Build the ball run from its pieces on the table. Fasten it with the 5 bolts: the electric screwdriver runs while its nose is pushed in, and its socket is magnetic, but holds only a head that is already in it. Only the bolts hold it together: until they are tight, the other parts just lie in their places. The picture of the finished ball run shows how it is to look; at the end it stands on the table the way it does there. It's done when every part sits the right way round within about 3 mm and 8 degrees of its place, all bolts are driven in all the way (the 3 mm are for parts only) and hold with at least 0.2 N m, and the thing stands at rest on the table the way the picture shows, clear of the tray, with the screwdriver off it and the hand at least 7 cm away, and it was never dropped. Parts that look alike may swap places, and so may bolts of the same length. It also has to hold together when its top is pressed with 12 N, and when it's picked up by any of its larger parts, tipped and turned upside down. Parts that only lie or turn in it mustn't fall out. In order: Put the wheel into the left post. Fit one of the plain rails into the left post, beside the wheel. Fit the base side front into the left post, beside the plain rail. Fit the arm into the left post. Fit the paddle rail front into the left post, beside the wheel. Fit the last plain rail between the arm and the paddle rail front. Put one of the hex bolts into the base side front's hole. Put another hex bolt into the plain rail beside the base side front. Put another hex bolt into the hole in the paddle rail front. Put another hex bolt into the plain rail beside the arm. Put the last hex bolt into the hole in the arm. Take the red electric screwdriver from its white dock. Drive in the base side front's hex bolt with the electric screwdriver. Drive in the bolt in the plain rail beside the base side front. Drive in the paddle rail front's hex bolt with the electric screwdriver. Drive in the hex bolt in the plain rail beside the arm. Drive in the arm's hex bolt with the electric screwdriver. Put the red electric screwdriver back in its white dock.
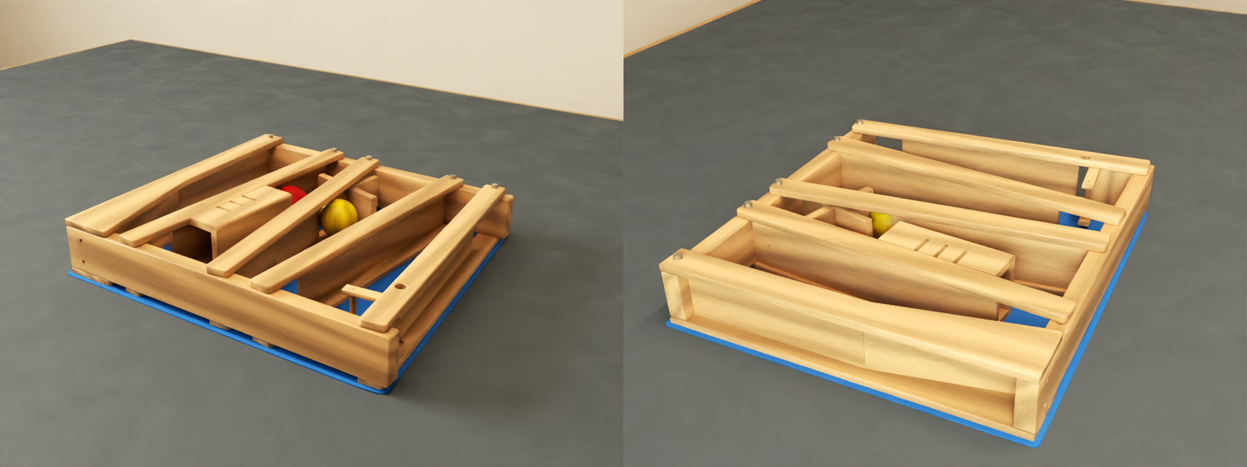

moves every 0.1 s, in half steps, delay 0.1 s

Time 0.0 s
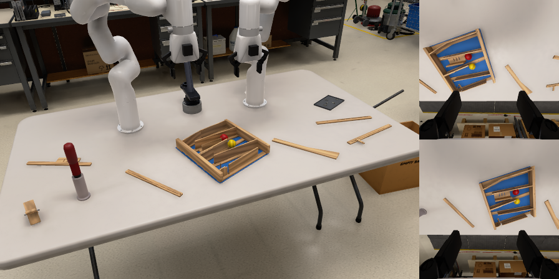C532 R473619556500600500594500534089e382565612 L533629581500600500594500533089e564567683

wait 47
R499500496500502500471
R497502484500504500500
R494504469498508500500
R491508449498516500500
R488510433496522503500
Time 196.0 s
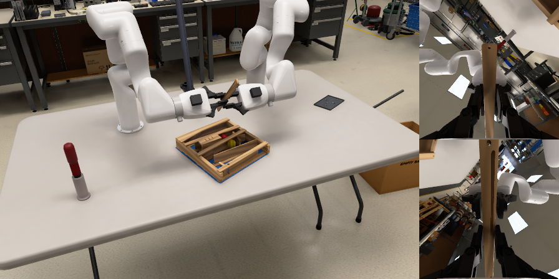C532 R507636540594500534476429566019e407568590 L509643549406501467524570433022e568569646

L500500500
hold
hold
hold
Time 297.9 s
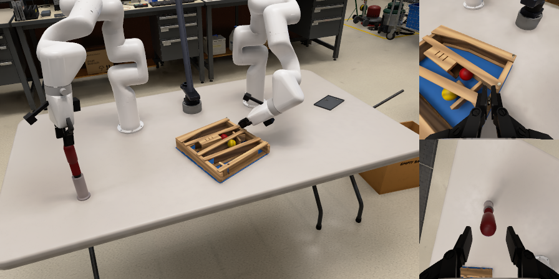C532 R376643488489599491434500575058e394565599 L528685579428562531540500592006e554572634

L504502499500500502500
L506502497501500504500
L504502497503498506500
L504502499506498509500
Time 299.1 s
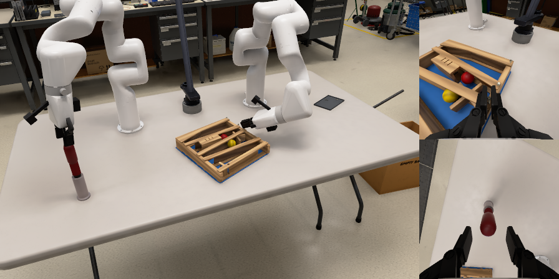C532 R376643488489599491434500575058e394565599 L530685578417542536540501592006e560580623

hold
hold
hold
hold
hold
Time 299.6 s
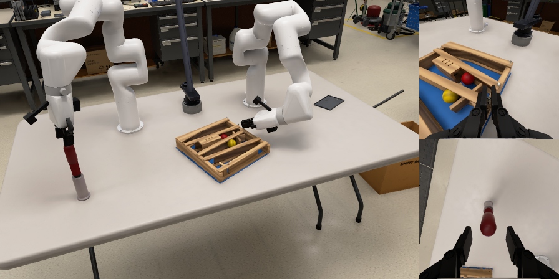C532 R376643488489599491434500575058e394565599 L531685578416540536540500592006e560581622

hold
hold
hold
hold
hold
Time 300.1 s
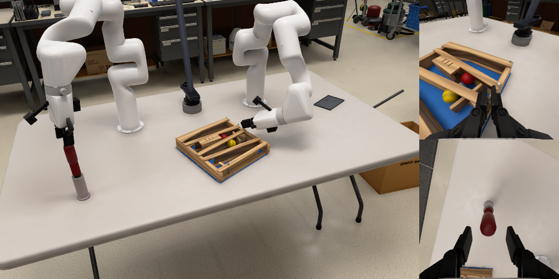C532 R376643488489599491434500575058e394565599 L531685578416540536540500592006e560581622

L496502501
L496500501
L496496501
L494496501497500496500
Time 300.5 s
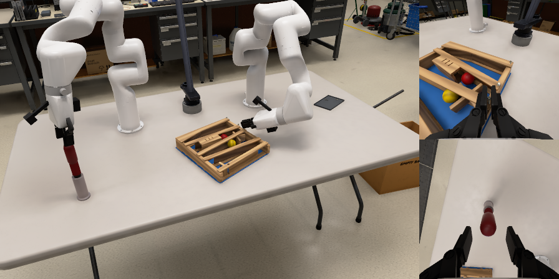C532 R376643488489599491434500575058e394565599 L530685578416540536540500592006e560581622

L496494501494500491500
L494496501493500483500
L491498504490500477500
L489502504489500474500
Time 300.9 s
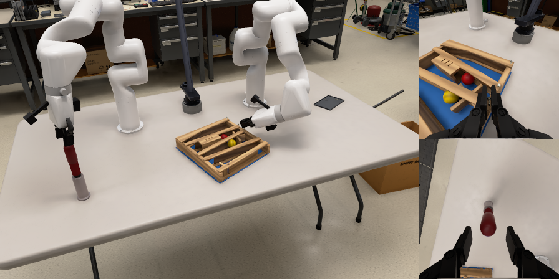C532 R376643488489599491434500575058e394565599 L529684579418546535540500592006e558577626

L489502506489500474500
L492504503492500481500
L494504501496500491500
hold
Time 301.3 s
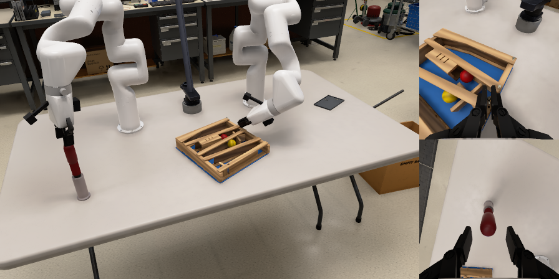C532 R376643488489599491434500575058e394565599 L527685579427561531540500592006e554572634

hold
hold
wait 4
L500502500
hold
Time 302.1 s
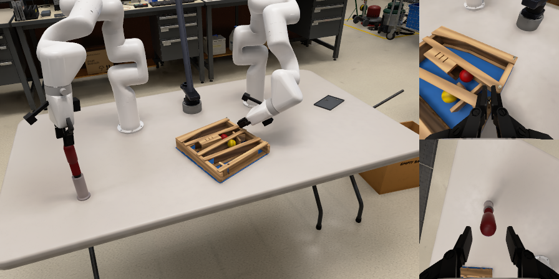C532 R376643488489599491434500575058e394565599 L527685580428562531540500592006e554572635

hold
hold
hold
hold
hold
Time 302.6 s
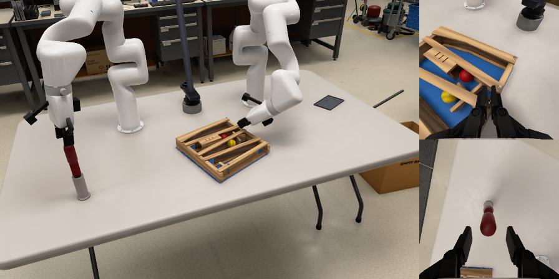C532 R376643488489599491434500575058e394565599 L527685580428562531540500592006e554572634

hold
hold
hold
hold
hold
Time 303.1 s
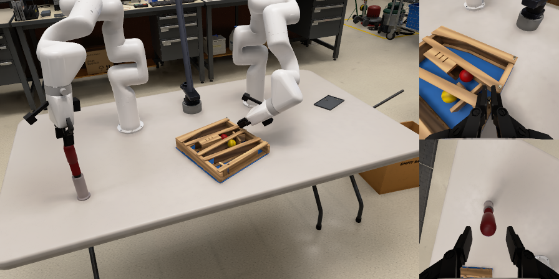C532 R376643488489599491434500575058e394565599 L527685580428562531540500592006e554572634

hold
hold
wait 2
L502498500
L504496497
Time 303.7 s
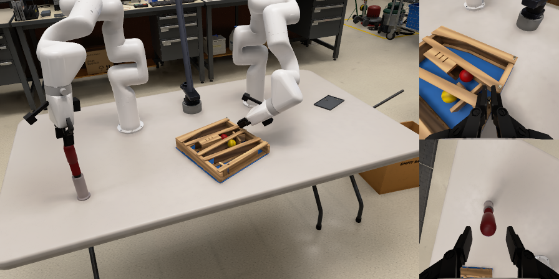C532 R376643488489599491434500575058e394565599 L527685580428562531540500592006e554572634

L506496497
L506500497
hold
L502502500
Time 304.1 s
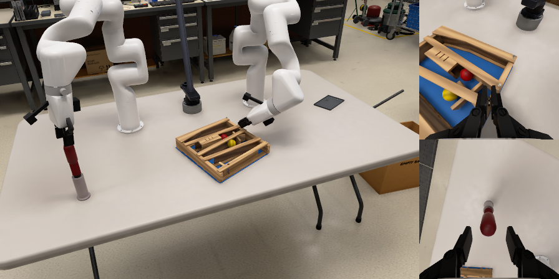C532 R376643488489599491434500575058e394565599 L528685579428562531540500592006e554572634

L502502500
L504502499
L504502499
hold
L502502500
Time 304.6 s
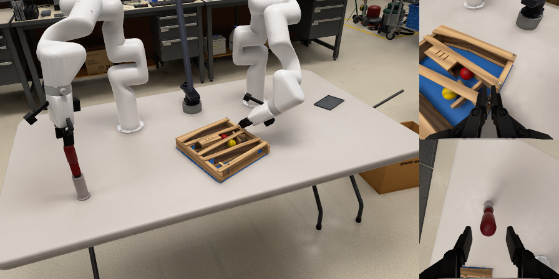C532 R376643488489599491434500575058e394565599 L529685579428562531540500592006e555572634

L504502499
L504502501502500502500
L504502499503500504500
L502502500503500508500
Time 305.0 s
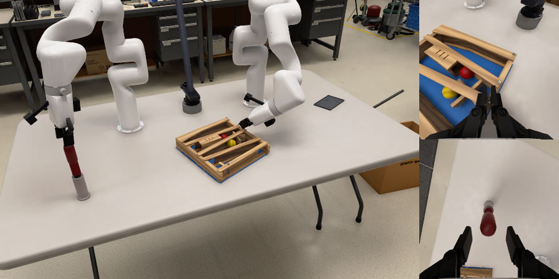C532 R376643488489599491434500575058e394565599 L529685579427561531540500592006e555573633

L500502500506500511500e500514478
L500502500506500513500
L500502500507500515500
L502500498507500515500
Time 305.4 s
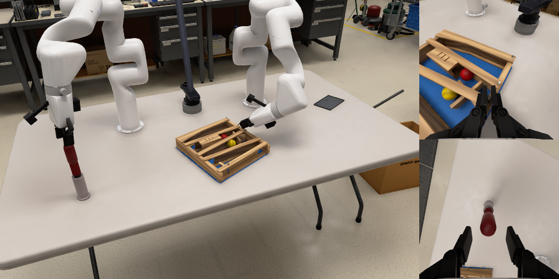C532 R376643488489599491434500575058e394565599 L529686579423555533540500592006e555575629

L502502498507500517500
L504502497507500517500
L506502497507500517500
hold
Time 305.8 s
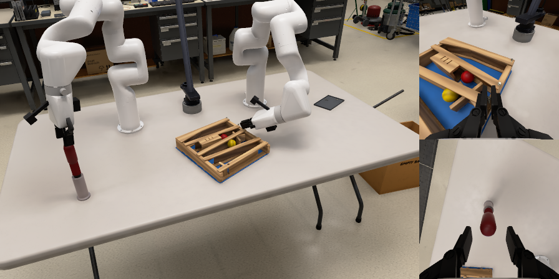C532 R376643488489599491434500575058e394565599 L530686578417543536540500592006e558579623

hold
hold
hold
hold
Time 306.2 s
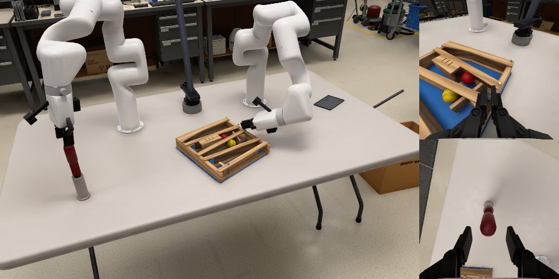C532 R376643488489599491434500575058e394565599 L530686578416539537540500592006e559581621

hold
hold
hold
hold
hold
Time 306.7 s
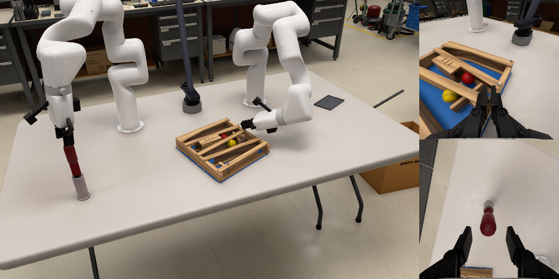C532 R376643488489599491434500575058e394565599 L530686578416539537540500592006e559581621

L500502500500500500514
L500502500500500500506
hold
L500498500
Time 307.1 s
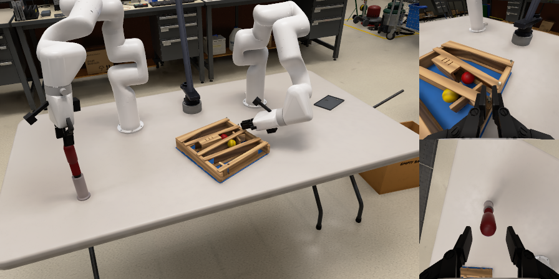C532 R376643488489599491434500575058e394565599 L530686578416539537540500592014e559581621

hold
hold
hold
L500496500
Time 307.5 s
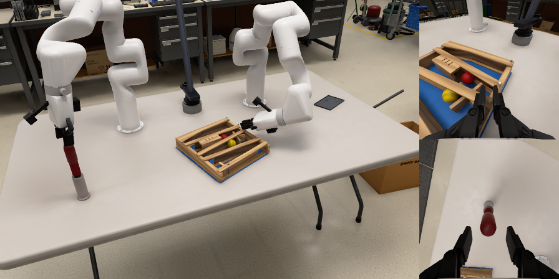C532 R376643488489599491434500575058e394565599 L530686578416539537540500592012e559581621

L502490500500500498500
L511482496497500494500
L523476490494500489500
L536470483490500477500
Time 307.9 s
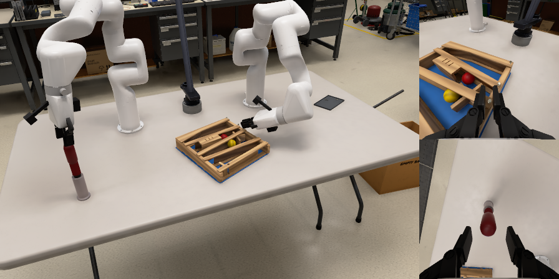C532 R376643488489599491434500575058e394565599 L531684578416541537540500592012e559580622

L541470482489500472500
L536474485489500474500
L525486491493500483500
L511492494496500491500
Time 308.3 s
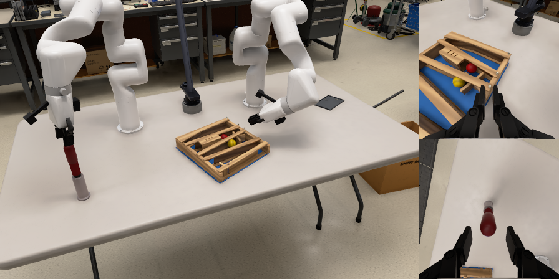C532 R376643488489599491434500575058e394565599 L539678575425557532539500592012e558574631

hold
hold
hold
hold
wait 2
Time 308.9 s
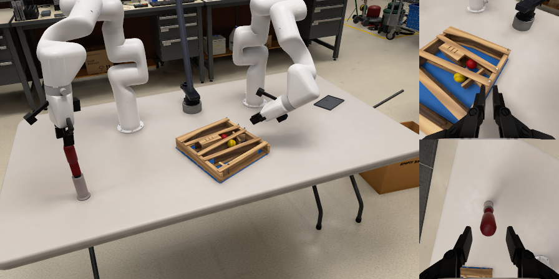C532 R376643488489599491434500575058e394565599 L540677574427561531539500592012e557573632

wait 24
L502498500
L504494501500498500500
L515490505500490498497
L533490514497478494500
L553490525496466489500
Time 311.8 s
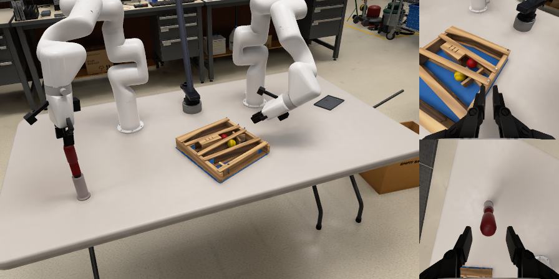C532 R376643488489599491434500575058e394565599 L542676575426562528535500594012e557572634

L569494534497456484500
L580496536499448482500
L588502537499442482500
L594502537500442480500
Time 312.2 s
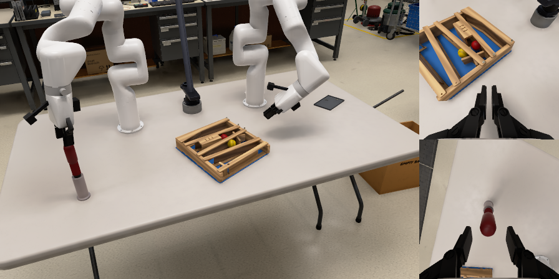C532 R376643488489599491434500575058e394565599 L557675581429570502502499600009e558567649

L595506541503442481500
L596506545505444481500
L593504554507444482500
L590500557509444482500
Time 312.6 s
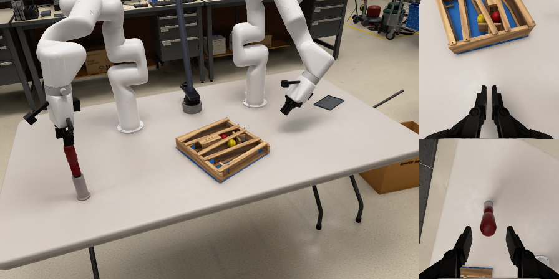C532 R376643488489599491434500575058e394565599 L578676590443579477461499592009e556564667

L587500561511444482500
L585500562513444483500
L588500559514442485500
L588498559514444487500
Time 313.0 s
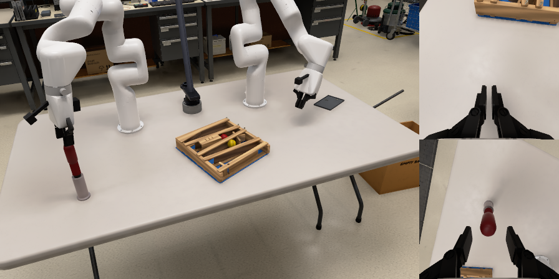C532 R376643488489599491434500575058e394565599 L596676603465586464427499568009e550565682

L586498559516446489500
L585496564519446490500
L579496567519446492500
L578494571519446492500
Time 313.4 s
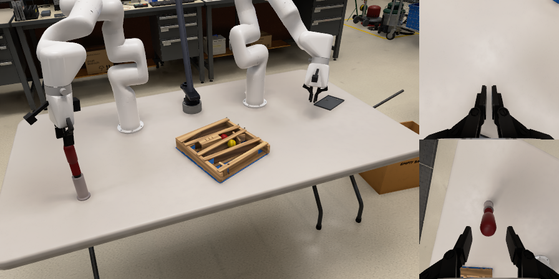C532 R376643488489599491434500575058e394565599 L614676616486592464406499534009e544566685

L579496575519446494500
L577498577520446498500
L571502576520446500500
L570508581521446502500
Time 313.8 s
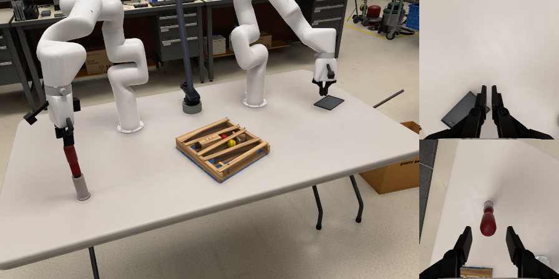C532 R376643488489599491434500575058e394565599 L629675632500597474400499495009e542566681

L564512584519446503500
L563518588519444505500
L558522585518446507500
L555528579516448509500
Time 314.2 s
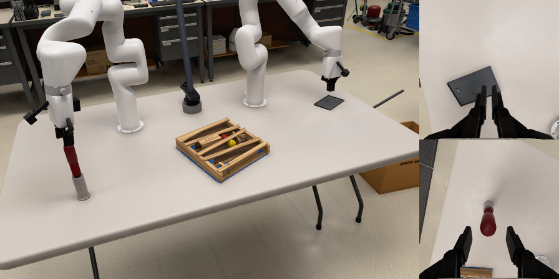C532 R376643488489599491434500575058e394565599 L643678650505599488410499456009e549564674

L558526581516446509500
L550526572514452510500
L542530563512460508500
L527534546507472507500
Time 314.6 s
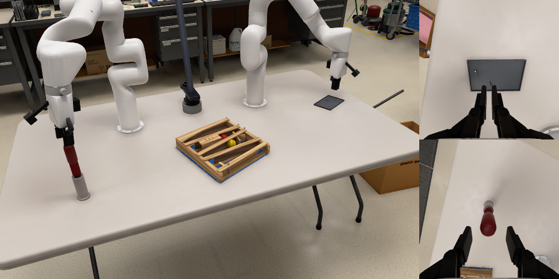C532 R376643488489599491434500575058e394565599 L654684666500600499432499427009e563565668

L515534526505484503500
L508530513502492502500
L505520503
L502510502
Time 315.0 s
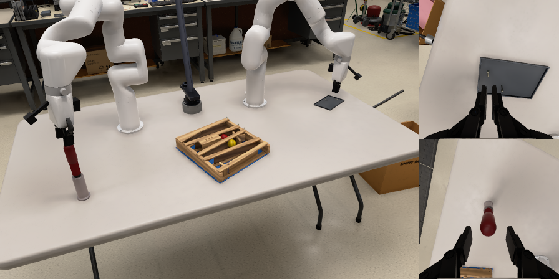C532 R376643488489599491434500575058e394565599 L657691671497600501441499419009e573567664

hold
hold
hold
hold
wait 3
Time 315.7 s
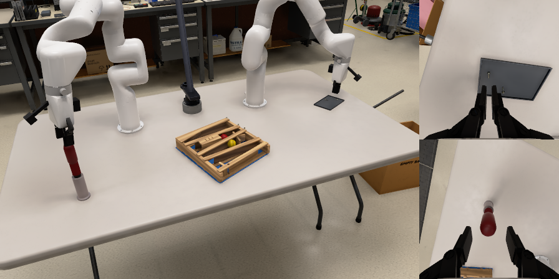C532 R376643488489599491434500575058e394565599 L657691671497600501440499420009e574568664

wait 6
L500502500
L500514502
L500528502
L498538502
L498538502
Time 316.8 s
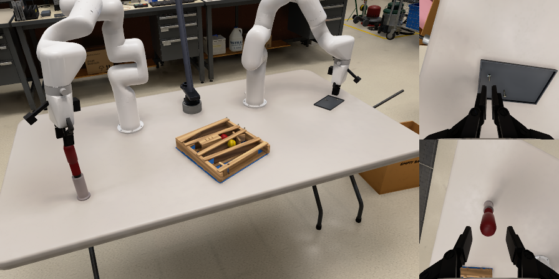C532 R376643488489599491434500575058e394565599 L657695671497600501440499420009e576569663

L498532502
L500522502
L500512500
L500506500
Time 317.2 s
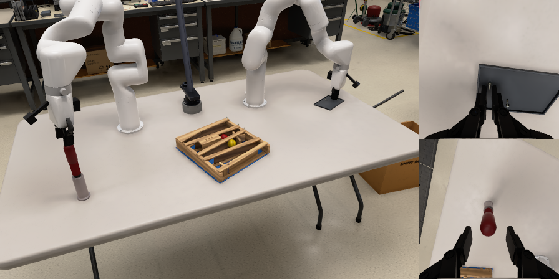C532 R376643488489599491434500575058e394565599 L657701672497600501440499420008e581571661

L500504500502500500500
hold
hold
hold
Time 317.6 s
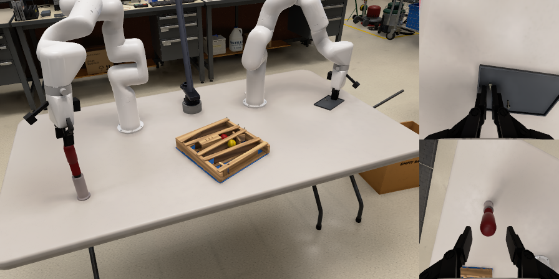C532 R376643488489599491434500575058e394565599 L657701672498600502440500420008e581571661

hold
hold
hold
hold
L498502500500500500492
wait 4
